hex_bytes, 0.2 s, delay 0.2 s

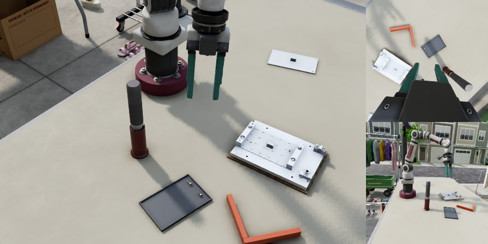R 47 549 666, -5 97 -22, -100 -4 4, 42. Camera 821, 1 69 72, 100 -1 0

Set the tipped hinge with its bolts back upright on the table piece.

8155D488F7C184E8CE7A0
